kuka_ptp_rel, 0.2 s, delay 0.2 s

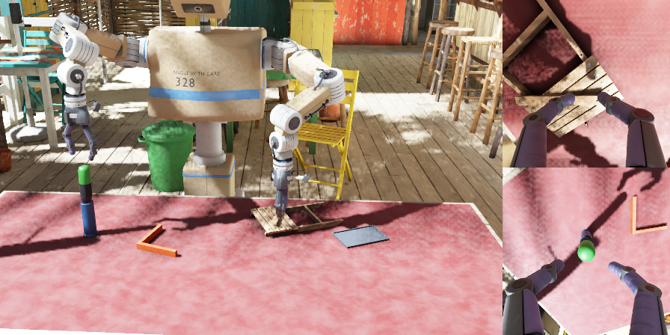R joints 117 26 -124 73 -76 28 73, 474 -315 271, 0 0 -100, 50 87 0, 64, tips 0 -41 146, 0 40 146. L joints 81 34 -103 86 -71 -7 -52, 404 281 66, 0 0 -100, 97 -23 0, 32, tips 0 25 146, 0 -24 146. Torso joints 537. Base. Camera 1936 271 828, -93 -5 -37, -6 100 0

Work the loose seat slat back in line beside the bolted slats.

R: GRIP(64.4)
L: PTP_REL {A1 1.14, A2 -0.45, A3 -2.07, A4 0.66, A5 1.32, A6 0.71, A7 -13.54}
L: GRIP(32.4)
